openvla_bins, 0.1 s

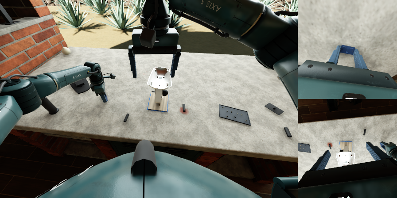R 15 -83 361, 0 68 73, -100 2 -2, 110. L -277 -7 705, 0 69 73, 30 69 -66, 40. Base. Camera 522, 0 -68 -73

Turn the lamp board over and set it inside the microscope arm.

128 129 129 128 125 134 162 128 127 126 128 128 128 78 128 128 128
